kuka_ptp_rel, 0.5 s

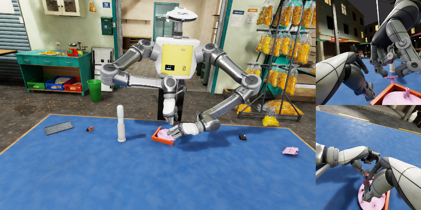R joints 65 41 -84 127 41 -83 130, 528 -11 111, -16 35 -92, 91 -32 -28, 7, tips 17 34 122, 18 68 124, 7 48 70, -11 46 62. L joints 61 43 -95 96 63 18 35, 600 -42 77, -13 -73 -67, -61 60 -53, 17, tips 16 -27 122, 17 -74 124, 7 -47 80, -11 -44 72. Torso joints 715. Base. Camera 1386 -120 628, -90 0 -43, -2 100 5

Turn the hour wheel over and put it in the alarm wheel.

R: PTP_REL {A1 3.00, A2 -5.07, A3 -12.02, A4 2.01, A5 -9.53, A6 -15.53, A7 1.12}
R: GRIP(0.0)
R: SET_thumb({thumb_x 0.0, thumb_y -0.9, thumb_z -0.7})
L: PTP_REL {A1 12.89, A2 -4.41, A3 -16.99, A4 -8.34, A5 -13.73, A6 12.43, A7 6.79}
L: GRIP(17.2)
SET_torso({t1 -1.0})
